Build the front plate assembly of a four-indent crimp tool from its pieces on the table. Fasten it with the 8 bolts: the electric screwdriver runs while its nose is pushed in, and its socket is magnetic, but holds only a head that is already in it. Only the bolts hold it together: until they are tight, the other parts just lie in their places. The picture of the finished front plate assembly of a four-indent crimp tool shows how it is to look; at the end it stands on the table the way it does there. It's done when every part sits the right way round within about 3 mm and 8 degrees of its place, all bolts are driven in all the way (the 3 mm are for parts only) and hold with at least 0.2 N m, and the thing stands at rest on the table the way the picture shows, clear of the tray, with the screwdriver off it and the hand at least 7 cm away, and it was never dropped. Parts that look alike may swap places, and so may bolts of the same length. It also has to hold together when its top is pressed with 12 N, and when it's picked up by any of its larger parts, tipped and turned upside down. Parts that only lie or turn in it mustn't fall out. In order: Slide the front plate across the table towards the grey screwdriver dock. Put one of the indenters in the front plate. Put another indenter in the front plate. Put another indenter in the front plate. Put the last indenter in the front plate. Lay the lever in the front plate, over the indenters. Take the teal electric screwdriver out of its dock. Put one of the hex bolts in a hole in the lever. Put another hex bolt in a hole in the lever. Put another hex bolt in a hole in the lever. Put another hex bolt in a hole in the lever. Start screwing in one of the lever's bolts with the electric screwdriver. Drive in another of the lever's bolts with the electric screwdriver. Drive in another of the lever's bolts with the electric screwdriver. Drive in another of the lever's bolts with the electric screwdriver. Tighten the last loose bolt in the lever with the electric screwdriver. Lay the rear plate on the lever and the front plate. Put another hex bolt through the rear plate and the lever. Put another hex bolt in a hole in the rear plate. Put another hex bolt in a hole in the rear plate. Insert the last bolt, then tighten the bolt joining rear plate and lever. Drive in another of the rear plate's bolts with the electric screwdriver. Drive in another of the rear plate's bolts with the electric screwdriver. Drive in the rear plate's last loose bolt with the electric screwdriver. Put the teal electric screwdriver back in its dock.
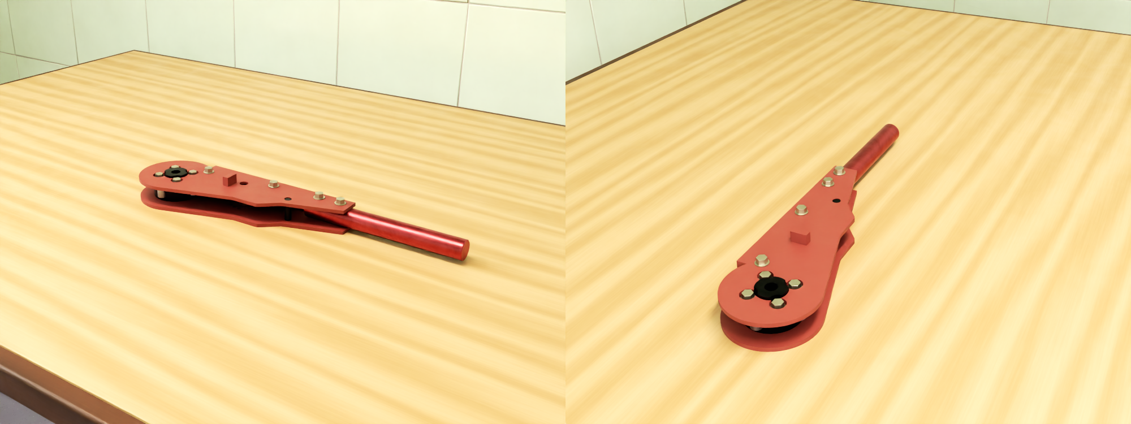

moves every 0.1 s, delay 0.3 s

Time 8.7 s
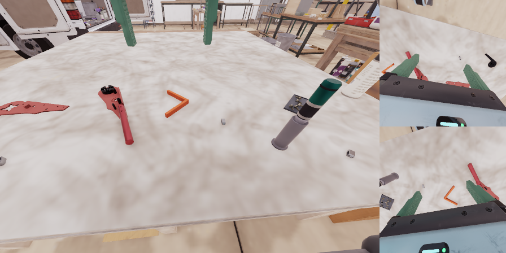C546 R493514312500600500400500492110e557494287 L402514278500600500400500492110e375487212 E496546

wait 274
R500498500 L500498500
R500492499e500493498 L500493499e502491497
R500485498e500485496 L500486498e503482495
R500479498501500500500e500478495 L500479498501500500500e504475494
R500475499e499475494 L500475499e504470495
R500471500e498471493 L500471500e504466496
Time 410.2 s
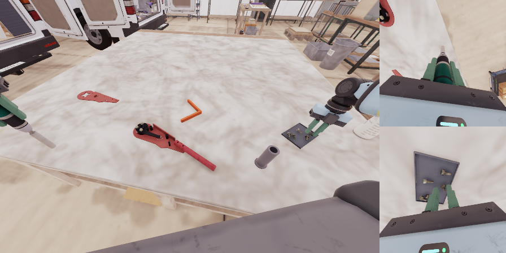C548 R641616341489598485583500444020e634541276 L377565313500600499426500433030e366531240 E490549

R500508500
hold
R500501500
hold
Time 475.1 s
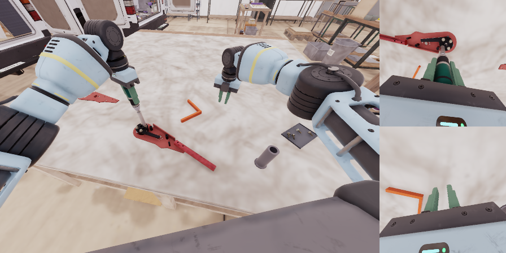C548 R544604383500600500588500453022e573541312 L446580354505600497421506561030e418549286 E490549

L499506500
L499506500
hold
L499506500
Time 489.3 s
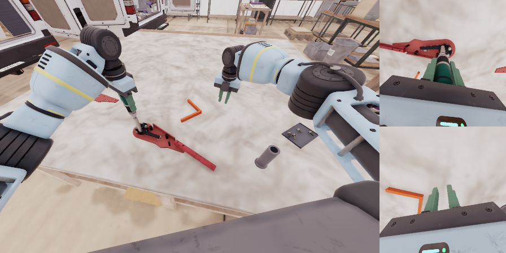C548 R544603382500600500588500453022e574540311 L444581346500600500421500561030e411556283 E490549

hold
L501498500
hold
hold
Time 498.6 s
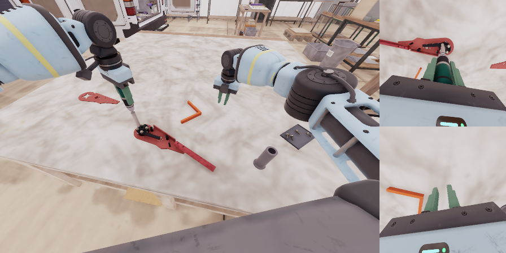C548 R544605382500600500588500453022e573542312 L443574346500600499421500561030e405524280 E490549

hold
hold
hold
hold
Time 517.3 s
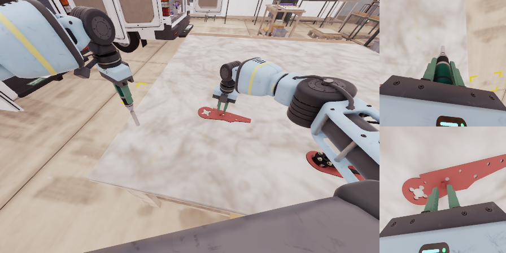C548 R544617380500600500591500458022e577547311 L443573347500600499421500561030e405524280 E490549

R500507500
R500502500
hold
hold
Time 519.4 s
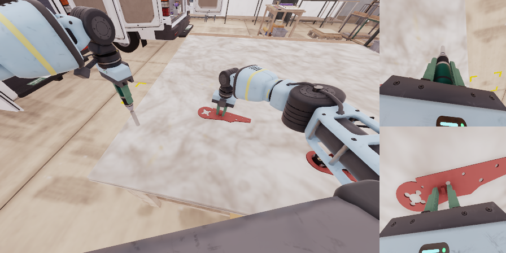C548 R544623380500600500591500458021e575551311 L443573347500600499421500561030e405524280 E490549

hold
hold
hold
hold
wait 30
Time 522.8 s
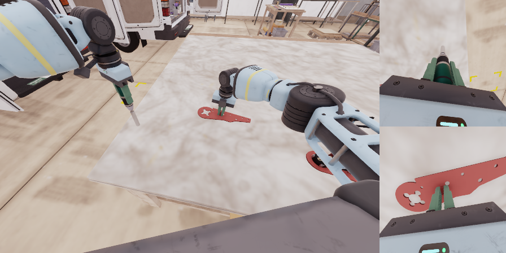C548 R544623380500600500591500458008e575551311 L443573347500600500421500561030e405524280 E490549

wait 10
R499496500
R499487500
R500475500e507483501
R501463500
R501464499
R501472500
R500484500
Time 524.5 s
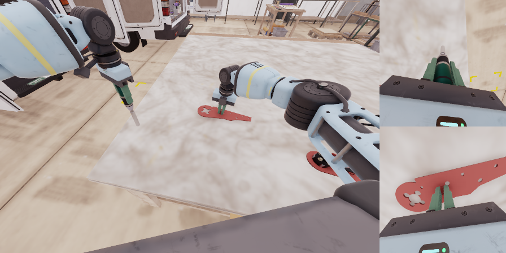C548 R544618379500600500591500458008e576548311 L443573346500600499421500561030e405524280 E490549

R500491500
hold
hold
hold
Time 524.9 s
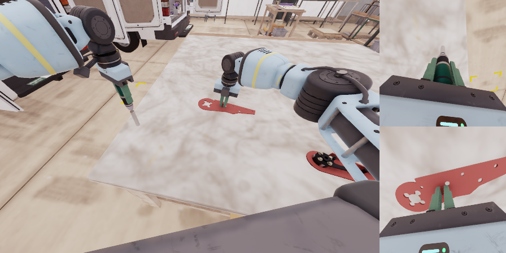C548 R544607380500600500591500458008e578542311 L443573347500600499421500561030e405524280 E490549

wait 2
B499499500
B498497500
B498494501
B497492501
B496490501
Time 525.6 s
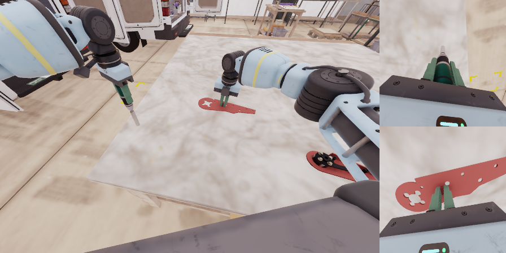C548 R544607379500600500591500458008e579542311 L443573346500600499421500561030e406524280 E490549

B494489501
B493487501
B493485501
B492482501
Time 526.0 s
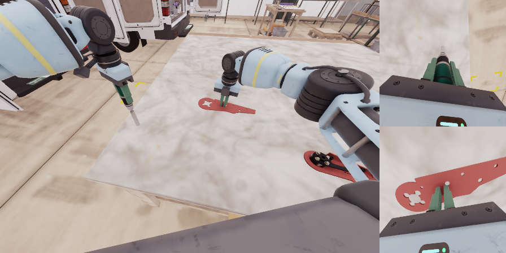C548 R544607379500600500591500458008e579542310 L443573346500600499421500561030e406524279 E490549

B491480502
B490479502
B490478502
B489476502
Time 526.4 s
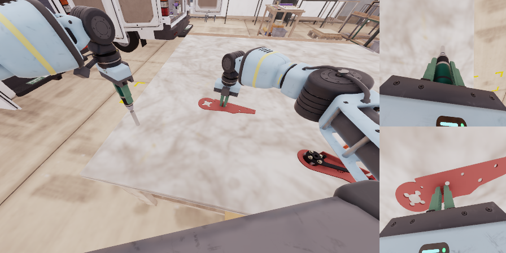C548 R544607379500600500591500458008e580542310 L443573346500600499421500561030e407524279 E490549

B488474502
B487472502
B486471502
B485469503
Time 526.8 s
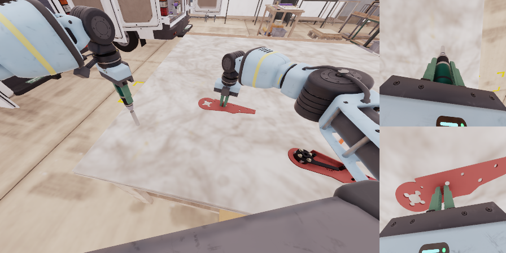C548 R544607379500600500591500458008e579542311 L443573347500600499421500561030e406524280 E490549

B485468503
B485467503
B484466503
B483465503
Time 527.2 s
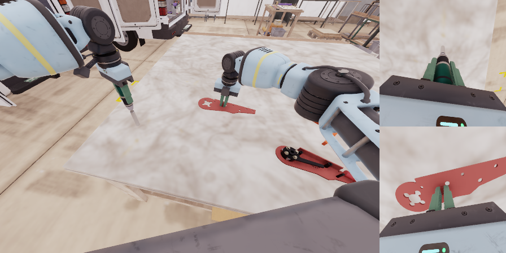C548 R544607379500600500591500458008e579542311 L443573346500600499421500561030e406524280 E490549

B483463503
B483462503
B482462503
B482461503
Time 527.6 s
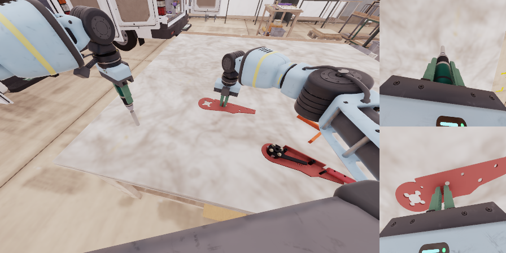C548 R544607379500600500591500458008e579542311 L443573346500600499421500561030e406524280 E490549

B482460503
B481460504
B481460504
B481459503
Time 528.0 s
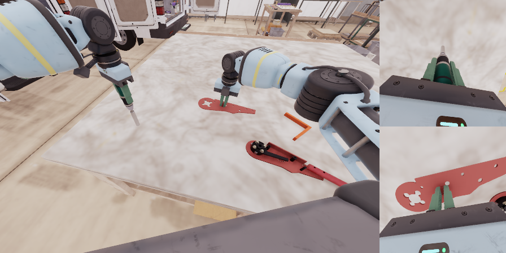C548 R544607379500600500591500458008e579542311 L443573346500600499421500561030e406524280 E490549

B481459503
B481459503
B481459504
B481459504
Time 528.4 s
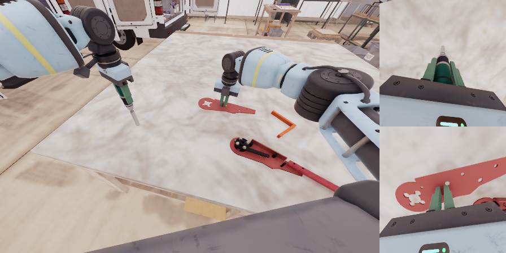C548 R544607380500600500591500458008e579542311 L443573347500600499421500561030e406524280 E490549

B481460503
B481460503
B482460503
B482461504
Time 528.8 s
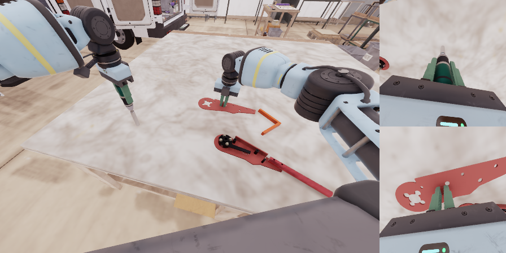C548 R544607379500600500591500458008e581542310 L443573347500600499421500561030e408524279 E490549

B482462503
B482462503
B483463503
B483464503
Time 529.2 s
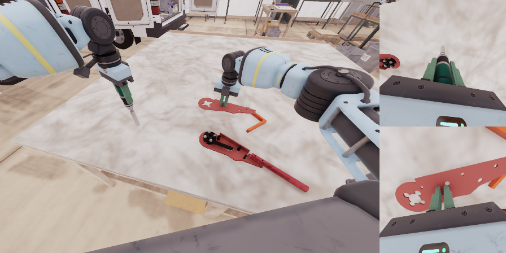C548 R544607379500600500591500458008e580542310 L443573346500600499421500561030e407524279 E490549

B484465503
B484466503
B485467503
B485468503
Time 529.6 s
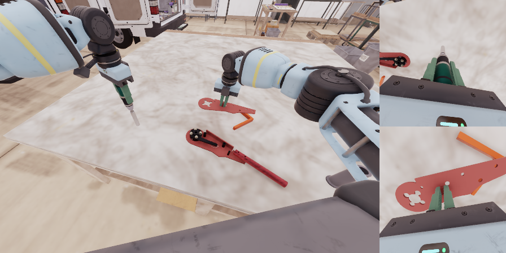C548 R544607379500600500591500458008e578542311 L443573346500600499421500561030e405524280 E490549

B486470503
B487471502
B487473502
B488475502
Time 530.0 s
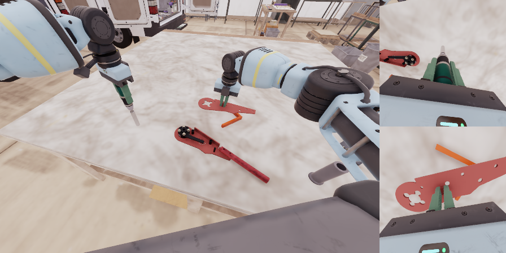C548 R544607379500600500591500458008e578542311 L443573346500600499421500561030e405524280 E490549

B489476502
B490478502
B490480502
B491481501
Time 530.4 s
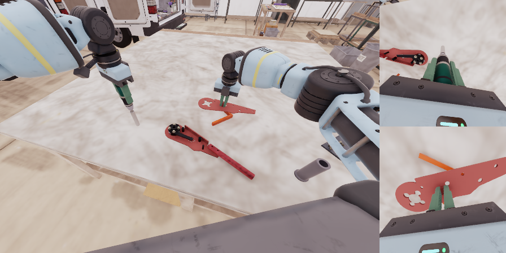C548 R544607379500600500591500458008e578542311 L443573346500600499421500561030e405524280 E490549

B492483501
B494486501
B494488501
B495489501
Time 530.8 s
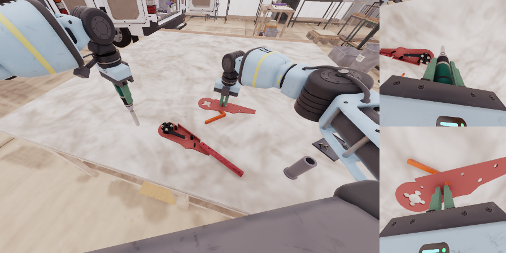C548 R544607379500600500591500458008e579542311 L443573346500600499421500561030e405524280 E490549

B496491501
B497493501
B498495500
hold
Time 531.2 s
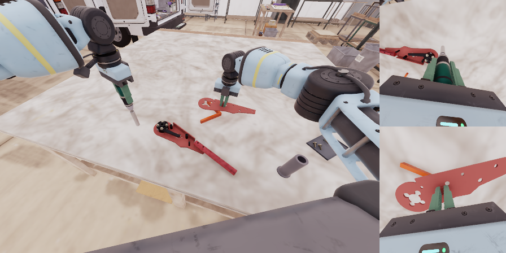C548 R544607379500600500591500458008e579542311 L443573346500600499421500561030e406524280 E490549

hold
hold
hold
hold
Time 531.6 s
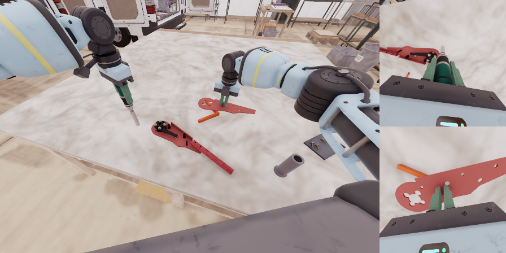C548 R544607379500600500591500458008e578542311 L443573346500600499421500561030e405524280 E490549

hold
hold
hold
hold
hold
